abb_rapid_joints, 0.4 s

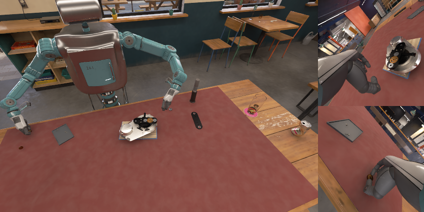R joints -31 40 34 93 80 -51 -52, 286 -531 0, 2 1 -100, 96 26 2, 8, tips 18 31 106, 18 63 107, 7 45 63. L joints 20 69 -18 94 105 -49 -50, 485 379 156, 16 -17 -97, -68 70 -23, 21, tips 17 -22 106, 17 -72 108, 6 -44 74. Torso joints 314. Base. Camera 1103 136 850, -67 21 -71, 29 96 1
T_ROB_R: MoveAbsJ [-30.8,39.7,34.0,93.2,80.5,-51.2,-51.9], vmax, fine, tool0;
T_ROB_R: g_MoveTo 7.9;
T_ROB_R: Set_thumb [17.6,31.3,106.3];
T_ROB_R: Set_index [18.0,63.3,107.1];
T_ROB_R: Set_middle [6.5,45.1,62.9];
T_ROB_L: MoveAbsJ [19.9,68.7,-18.4,94.2,105.1,-49.2,-49.8], vmax, fine, tool0;
T_ROB_L: g_MoveTo 20.7;
T_ROB_L: Set_thumb [17.1,-22.0,106.2];
T_ROB_L: Set_index [16.9,-71.8,107.9];
T_ROB_L: Set_middle [6.5,-43.6,74.3];
Set_torso [314.3];
Set_base [0.0,0.0,0.0];

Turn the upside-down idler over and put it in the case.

T_ROB_R: MoveAbsJ [-32.9,40.5,36.6,96.3,80.5,-52.7,-49.2], vmax, fine, tool0;
T_ROB_R: g_MoveTo 0.0;
T_ROB_R: Set_thumb [18.3,36.5,104.4];
T_ROB_R: Set_index [18.8,58.9,105.5];
T_ROB_R: Set_middle [6.5,45.3,63.2];
T_ROB_L: g_MoveTo 20.6;
T_ROB_L: Set_thumb [16.9,-22.4,106.2];
T_ROB_L: Set_index [17.0,-71.0,107.8];
T_ROB_L: Set_middle [6.5,-43.3,74.0];
Set_base [-0.1,0.3,0.0];
